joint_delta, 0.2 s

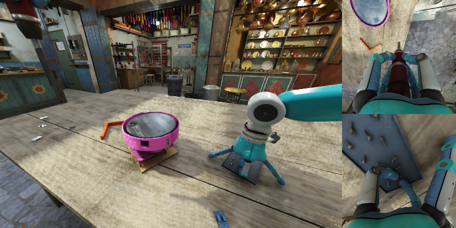R joints 63 40 -81 90 71 -71 -93, 450 -179 3, 0 0 -100, -92 39 0, 7, tips 0 -10 111, 96 0 109, 0 10 111, -96 0 108. L joints 96 76 -59 114 -63 105 -75, 370 274 409, 0 0 -100, -76 -66 0, 22, tips 0 17 123, 18 0 122, 0 -18 122, -19 0 122. Torso joints 453. Base. Head 7 25. Camera 168 12 319, 90 11 -42, 13 -99 0

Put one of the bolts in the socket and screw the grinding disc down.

R497496499492498504496501t500501500i500500500m500500500r500500500 L501499500498500501500485t499477487i467499475m496534474r536499472 B500500500
